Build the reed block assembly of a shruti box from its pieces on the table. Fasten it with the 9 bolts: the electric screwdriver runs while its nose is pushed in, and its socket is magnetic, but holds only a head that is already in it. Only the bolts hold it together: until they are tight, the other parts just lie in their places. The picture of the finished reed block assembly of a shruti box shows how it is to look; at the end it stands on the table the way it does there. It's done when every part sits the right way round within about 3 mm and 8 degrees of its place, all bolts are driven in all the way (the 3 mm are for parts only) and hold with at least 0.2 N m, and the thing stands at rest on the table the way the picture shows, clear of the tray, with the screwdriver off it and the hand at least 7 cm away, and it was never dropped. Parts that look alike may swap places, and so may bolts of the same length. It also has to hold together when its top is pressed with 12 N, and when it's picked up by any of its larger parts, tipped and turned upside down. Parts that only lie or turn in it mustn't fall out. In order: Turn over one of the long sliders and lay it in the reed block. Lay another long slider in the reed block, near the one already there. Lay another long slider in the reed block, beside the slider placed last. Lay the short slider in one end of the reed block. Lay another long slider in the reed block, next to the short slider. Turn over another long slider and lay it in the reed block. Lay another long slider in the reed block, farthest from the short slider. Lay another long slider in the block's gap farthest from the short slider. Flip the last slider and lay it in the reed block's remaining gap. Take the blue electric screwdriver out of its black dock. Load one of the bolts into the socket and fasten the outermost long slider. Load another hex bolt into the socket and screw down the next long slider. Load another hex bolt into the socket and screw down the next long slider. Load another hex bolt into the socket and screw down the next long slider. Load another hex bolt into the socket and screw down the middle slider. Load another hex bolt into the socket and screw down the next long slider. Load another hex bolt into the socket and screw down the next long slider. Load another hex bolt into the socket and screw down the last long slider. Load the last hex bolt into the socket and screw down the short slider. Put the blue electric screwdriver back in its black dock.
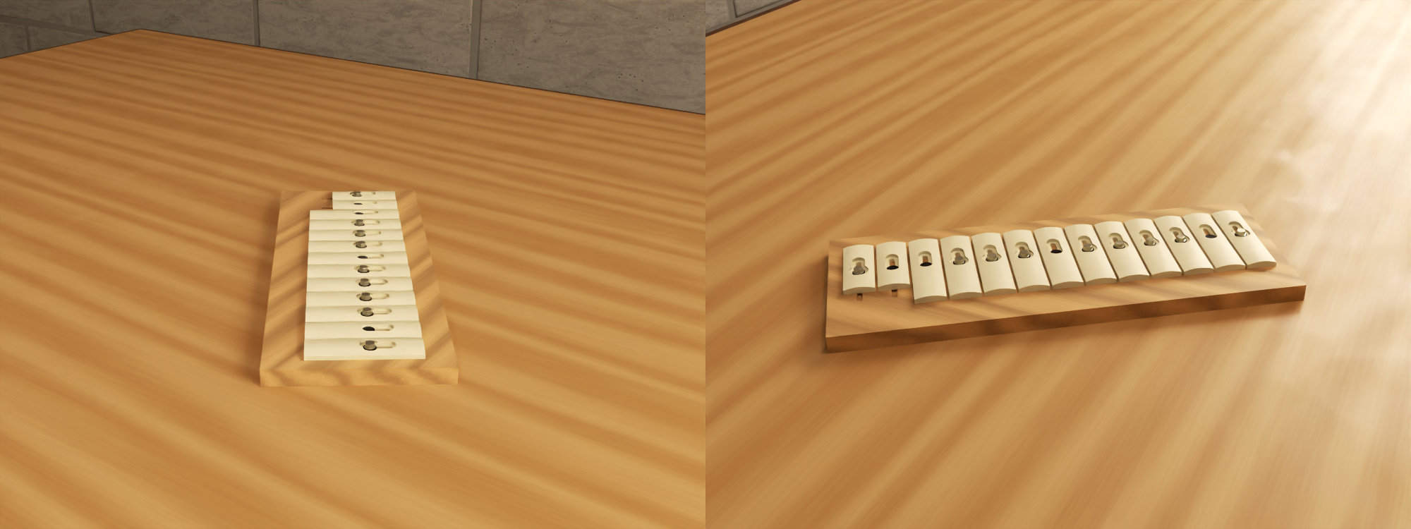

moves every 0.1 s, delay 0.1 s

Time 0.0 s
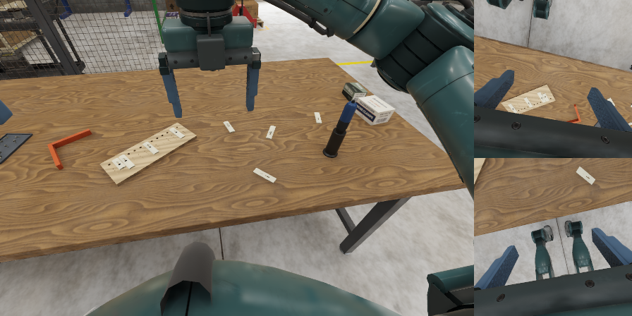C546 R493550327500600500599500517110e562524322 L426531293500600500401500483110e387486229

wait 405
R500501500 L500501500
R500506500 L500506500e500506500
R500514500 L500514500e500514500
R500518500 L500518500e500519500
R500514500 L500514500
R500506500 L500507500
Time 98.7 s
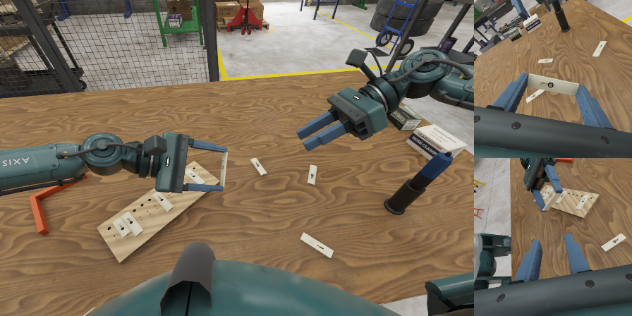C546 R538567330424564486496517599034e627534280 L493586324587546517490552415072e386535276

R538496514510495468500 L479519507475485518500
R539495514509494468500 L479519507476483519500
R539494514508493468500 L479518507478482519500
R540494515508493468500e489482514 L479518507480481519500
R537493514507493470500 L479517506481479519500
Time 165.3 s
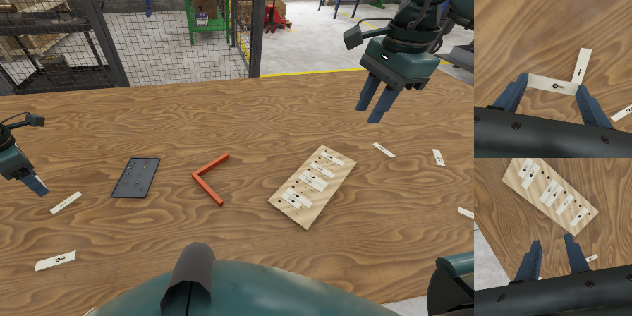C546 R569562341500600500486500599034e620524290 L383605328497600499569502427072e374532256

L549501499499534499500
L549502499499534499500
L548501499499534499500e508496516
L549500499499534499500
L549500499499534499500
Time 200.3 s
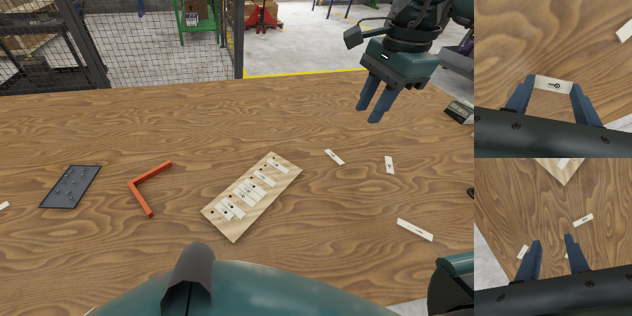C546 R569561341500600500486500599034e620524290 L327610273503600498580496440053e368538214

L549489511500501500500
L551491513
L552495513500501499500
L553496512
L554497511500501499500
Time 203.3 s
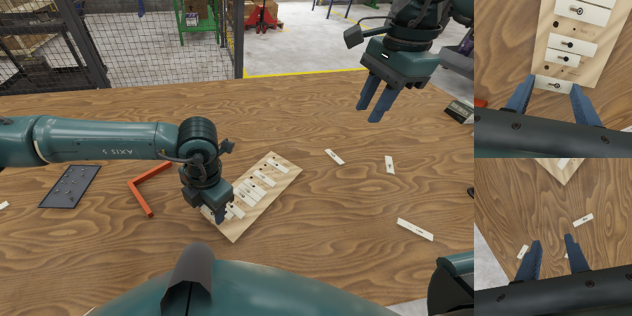C546 R569561341500600500486500599034e620524290 L488609312500600500573500431053e416543298

L502499501500500500500
hold
hold
hold
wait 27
L500502499
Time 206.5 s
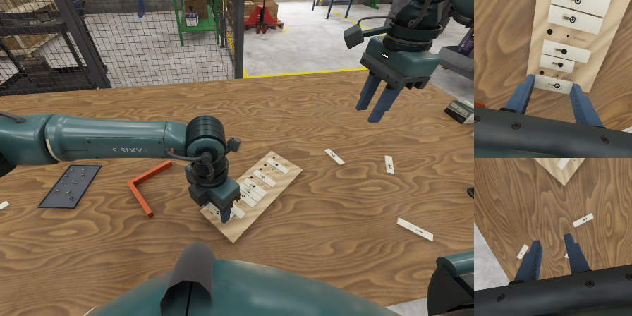C546 R569561341500600500486500599034e620524290 L490608313500600500573500431053e417543298

L501505499
L501509498
L501513499
L501514499
L501511500
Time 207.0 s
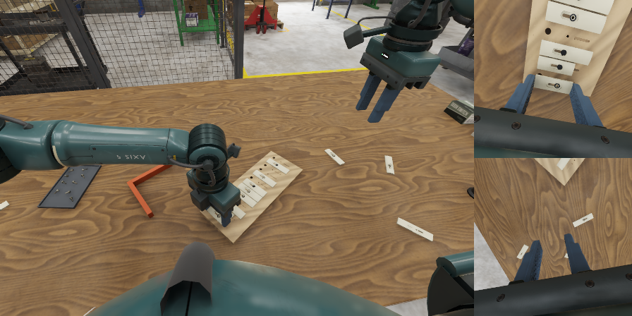C546 R569561341500600500486500599034e620524290 L490613312500600500573500431053e417546298

L500507500
L500505500
L500504501
L501504502
L502504502
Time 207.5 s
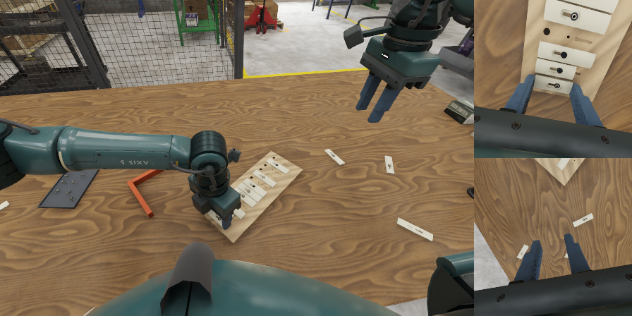C546 R569561342500600500486500599034e620524290 L490615313500600500573500431053e418547298

L502503502
L501502502
L499501502
L498501502
L498501502
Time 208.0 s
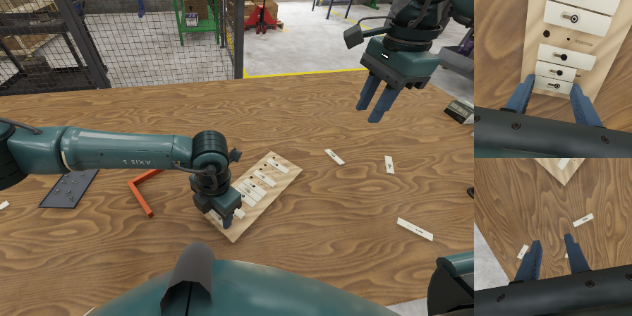C546 R569561341500600500486500599034e620524290 L490616313500600500573500431053e418547298

L498501501
hold
L499501501
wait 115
L499501501500500501514
L499501501500500501511
hold
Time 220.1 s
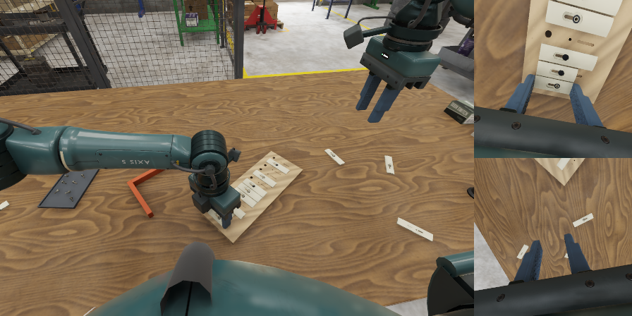C546 R569561341500600500486500599034e620524289 L490616313499600500573500431064e418547298

hold
L500497500
L500491500
L493483498500498500522
L479477494500495500500
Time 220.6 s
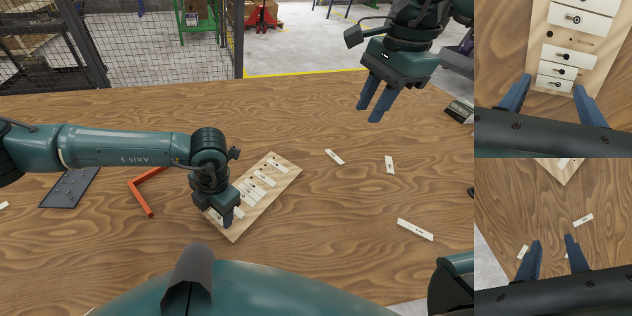C546 R569561341500600500486500599034e620524289 L489612313499600500573500432064e417545298

L465478491500492500500
L456485489500489500500e458487479
Re500500500 L452491488499488500500
L451494487499487501500
L450495487500487501500
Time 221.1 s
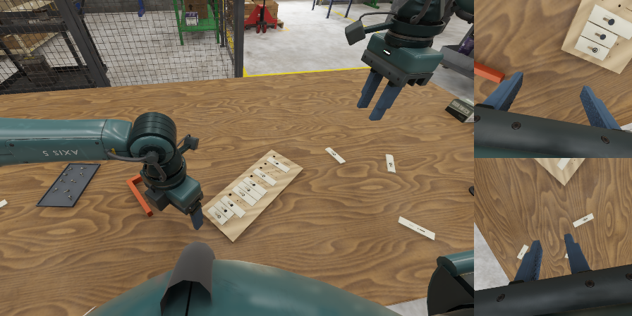C546 R569561342500600500486500599034e620524290 L464605306499600500586500450086e396539286

L449500487500488501500
L449500488500488501500
L449501488499487501500
L449500488499487501500
L449500488500488501500
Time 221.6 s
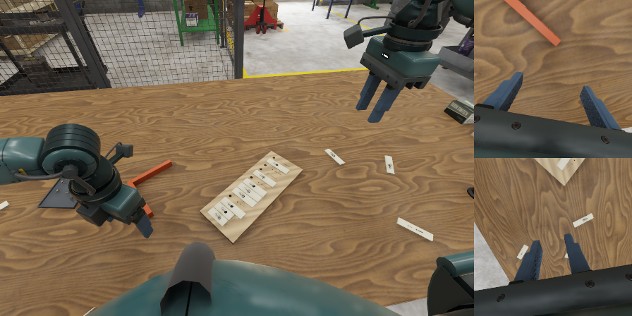C546 R569561341499600500486500599034e620524289 L437604299499600499596501471086e376538262

L448500488500488501500
L449499487500488501500
L450498487500488501500
L451499488500488501500
L450501488500487500500
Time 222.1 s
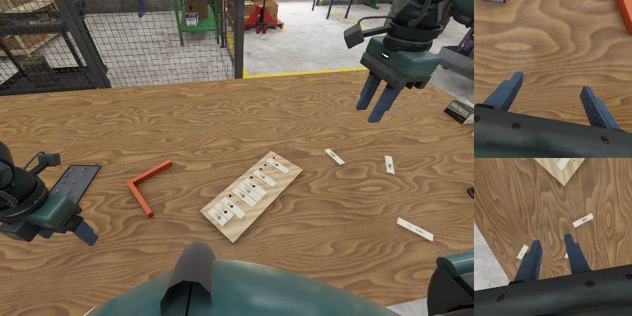C546 R569561341499600500486500599034e620524290 L412604293498600499600502491086e368538235

L450502487500487500500
L450502486500488501500
L450501486500488502500
L450500487500487501500
L449501487500487501500
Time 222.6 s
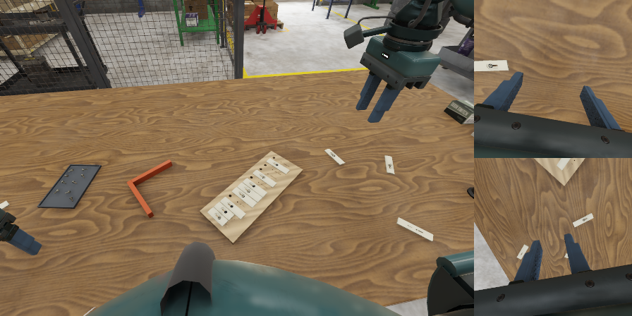C546 R569561341499600500486500599034e620524290 L386604286498600499599502514086e368538215

L448503487500488501500
L449504487500488501500
L457504490500489501500
L472503493500493501500
L486503496500497501500
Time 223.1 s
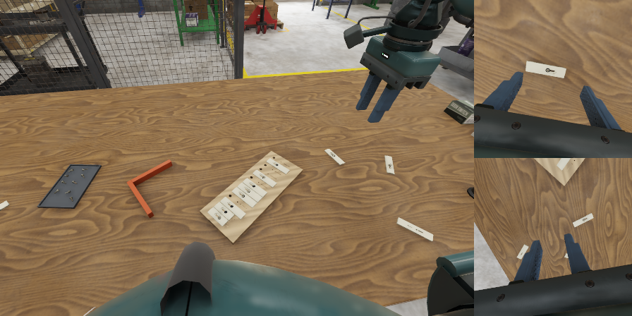C546 R569561341500600500486500599034e620524290 L363606280497600499594503533086e370537207

hold
L499501500
L500500501
hold
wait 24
L500504500
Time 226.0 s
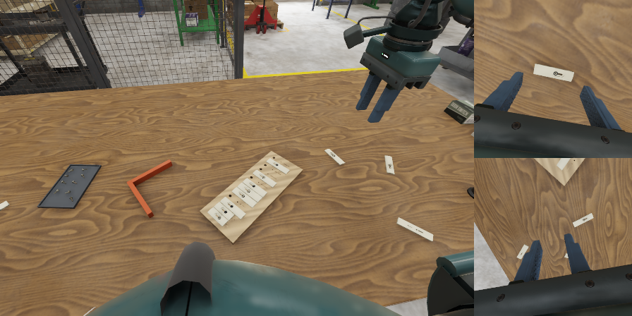C546 R569561341500600500486500599034e620524290 L361607280496600499594504534086e370537207

L499510500
L499515500
L500517500
L500517500
L500516500
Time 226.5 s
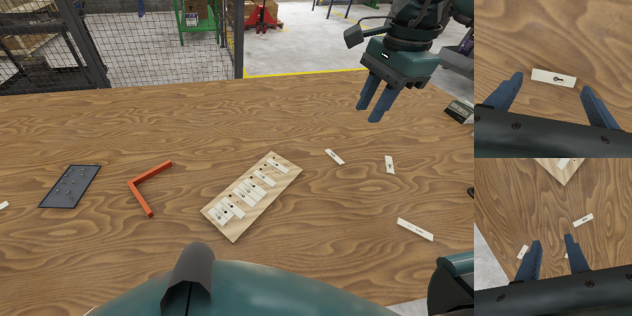C546 R569561341500600500486500599034e620524290 L361615280496600498594504534086e369538209

L500512500
L500509500
L500505500
hold
hold
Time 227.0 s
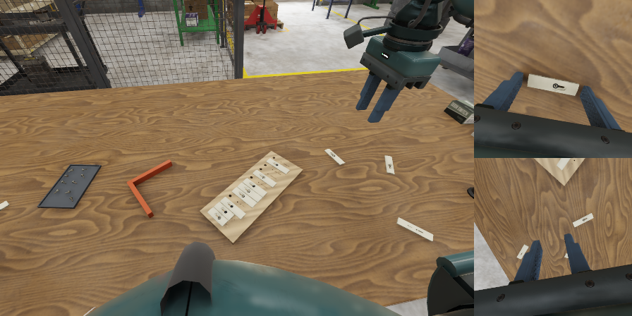C546 R569561341500600500486500599034e620524290 L361618280496600499594504534086e369538210

L500500500500500500483
hold
hold
hold
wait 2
L500498500500500500496
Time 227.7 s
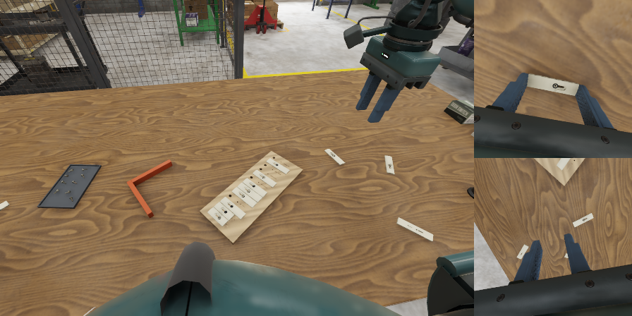C546 R569561341500600500486500599034e620524290 L361618280496600498594504534072e369538210

L500495500
L499491500
L500485500
L500482500
L500486500
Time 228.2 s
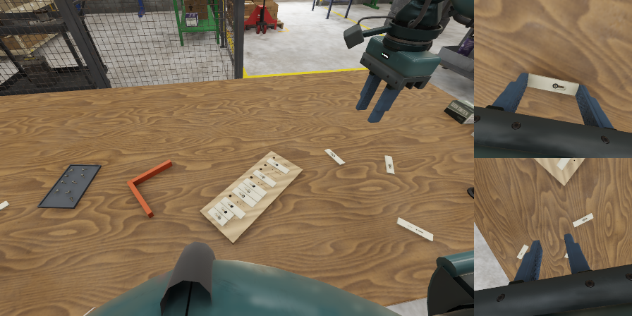C546 R569561341500600500486500599034e620524290 L361612280496600499594504534072e369537209

L500493500
hold
hold
hold
L500500500
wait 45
L501500500
L508497502500506500500
L516494505500515499500
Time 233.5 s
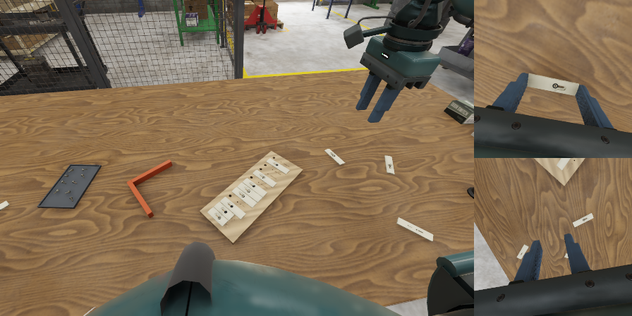C546 R569561341500600500486500599034e620524290 L361610280496600499594504533072e369537208

L526491508499524499500
L535490510499530499500
L539491511499533499500
L539492513499534499500
L539495513499534499500
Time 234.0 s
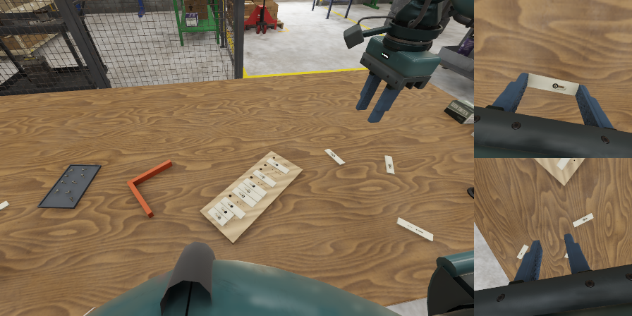C546 R569561341500600500486500599034e620524290 L380605286497600499597503478072e368538214

L540497512499534499500
L541498512499534499500
L541498512499534499500
L540499512499534499500
L539499513499534499500
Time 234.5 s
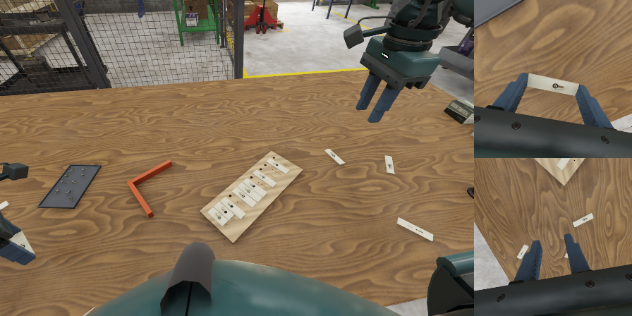C546 R569561341500600500486500599034e620524290 L401604292497600499565501424072e368540227

L538500513499533499500e503501534
Re500500500 L539501512499533499500
L540502512500534499500e506502537
L539502511499534499500
L539499511500533499500
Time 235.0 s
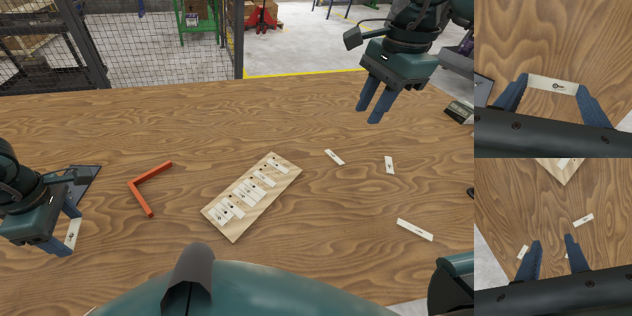C546 R569560341500600500486500599034e620524290 L420604298498600499514499401072e370540246

L540500510499533499500
L540500511500534499500
L539500511500534499500
L540499511500534499500
L540499511499533500500
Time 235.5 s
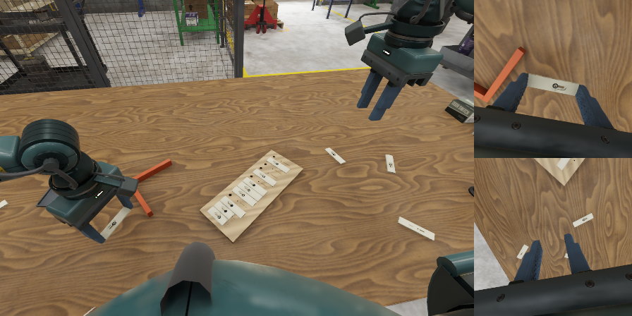C546 R569560341500600500486500599034e620523290 L443603305499600499448499415072e379542267

L540499512499533500500
L540500513500534499500
L540500513500534499500
L541500513500534499500e533498530
L540500512500534499500
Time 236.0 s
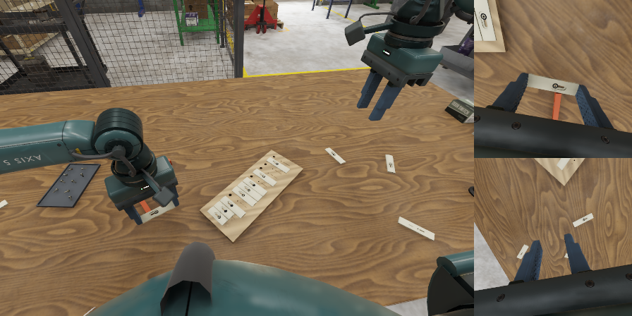C546 R569560341500600500486500599034e620523290 L462603311498600499410498456072e395543285

L539501512500534499500
L539502512500534499500
L539501512500533499500
L540502512500534500500
L540502512501534500500
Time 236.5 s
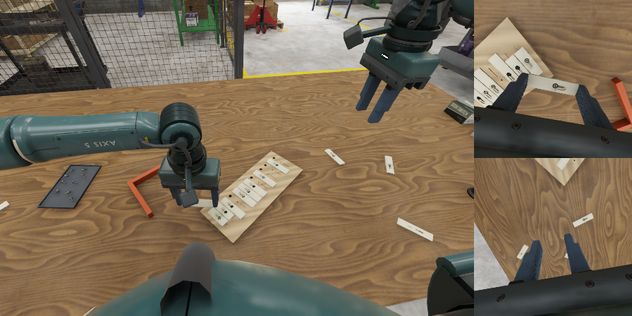C546 R569561341500600500486500599034e620524290 L486605318499600499403499523072e414544297

L541504511501534499500
L539506510500533499500
L530507508500525499500
L518505505500515499500
L507502502501507500500
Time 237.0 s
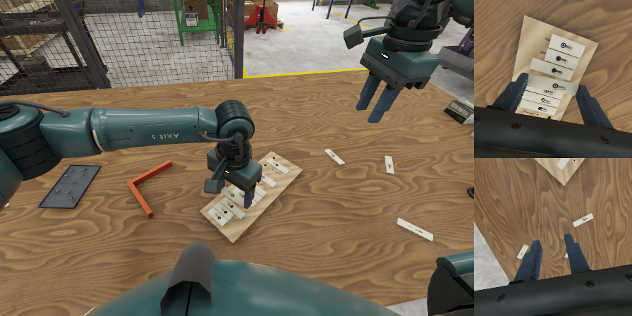C546 R569561341500600500486500599034e620524290 L502608323500600500424500565072e431545302

L501501501
L500500501500501500500
hold
hold
hold
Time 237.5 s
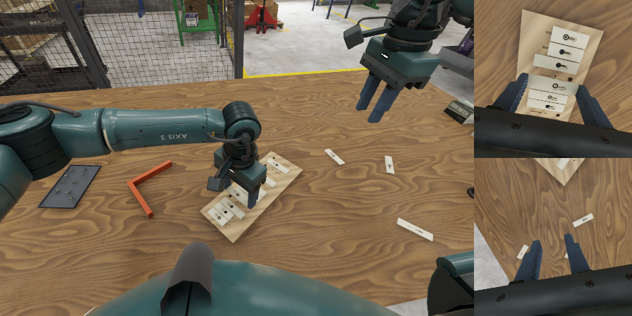C546 R569561341500600500486500599034e620524290 L503608323500600500427500568072e432545302

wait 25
L500504499
L501508498
L501512499
L500514500
L500512500
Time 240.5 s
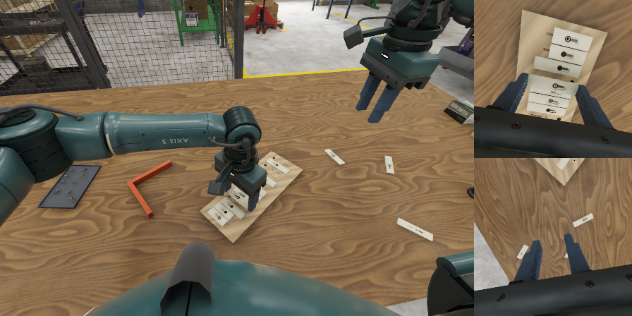C546 R569561341500600500486500599034e620524290 L503612323500600500427500568072e432548302

L500509500
L500506500
L500505500
L500503499
L499503498
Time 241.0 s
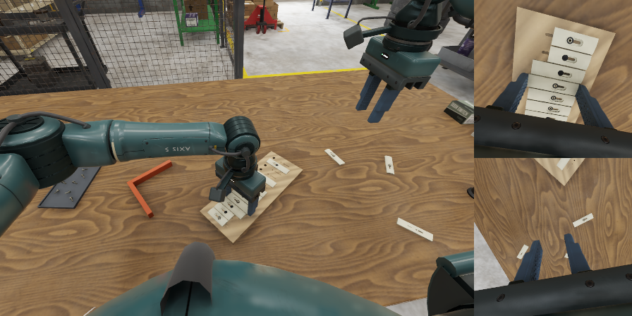C546 R569561341500600500486500599034e620524290 L503616323500600500427500568072e432549302

L499503499
L500503500500500500500
L501503502
L502503503
L500503502
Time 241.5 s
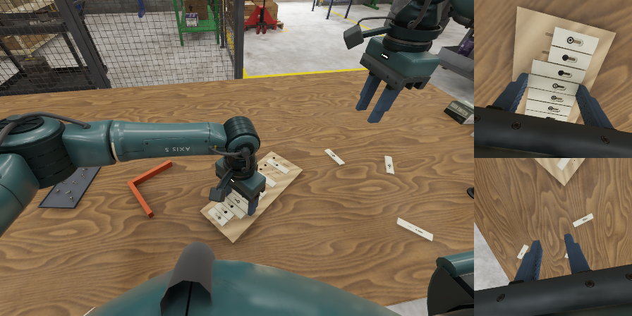C546 R569561341500600500486500599034e620524290 L504616323500600500427500569072e433549302

L498501501
L497501501
hold
hold
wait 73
L499501500500500500514
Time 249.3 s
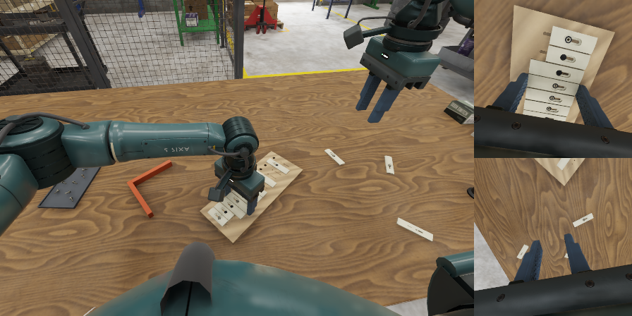C546 R569561341500600500486500599034e620524290 L503616323500600500427500568072e432549301

L499501500500500500510
hold
hold
L500496500
L500490500
